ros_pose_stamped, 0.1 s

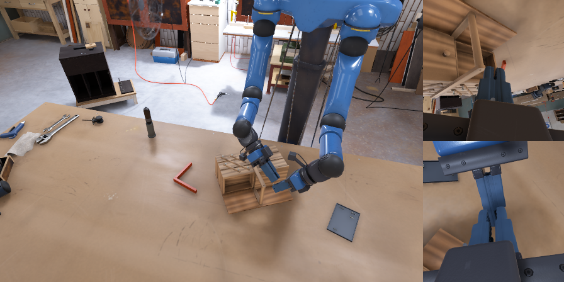R 692 180 200, 24 82 -53, 95 -8 30, 10. L 707 204 170, 20 -62 -76, 95 -7 31, 2. Base. Camera 1336 359 948, -60 -44 -67, -58 81 -1
right_pose: {position: {x: 0.6922, y: 0.1804, z: 0.2003}, orientation: {x: -0.593, y: -0.642, z: -0.435, w: 0.217}}
right_gripper: {position: 0.0102}
left_pose: {position: {x: 0.7067, y: 0.2040, z: 0.1698}, orientation: {x: 0.720, y: 0.601, z: -0.131, w: 0.322}}
left_gripper: {position: 0.0019}
base: {forward: 0.0000, left: 0.0000, turn_left: 0.000}

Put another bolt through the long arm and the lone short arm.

right_pose: {position: {x: 0.6932, y: 0.1817, z: 0.1989}, orientation: {x: -0.593, y: -0.642, z: -0.435, w: 0.217}}
left_pose: {position: {x: 0.7066, y: 0.2040, z: 0.1700}, orientation: {x: 0.720, y: 0.601, z: -0.131, w: 0.322}}
left_gripper: {position: 0.0000}
